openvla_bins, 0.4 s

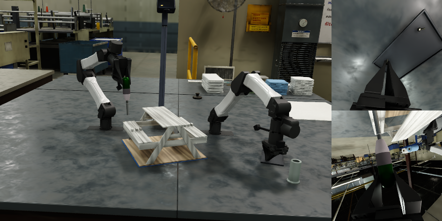R -188 -130 1529, 46 51 -73, 88 -11 47, 35. L 446 209 1428, -3 96 27, 98 -3 21, 6. Camera 589, 3 -96 -27

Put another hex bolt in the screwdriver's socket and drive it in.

128 128 128 128 128 128 86 127 125 126 124 224 155 15
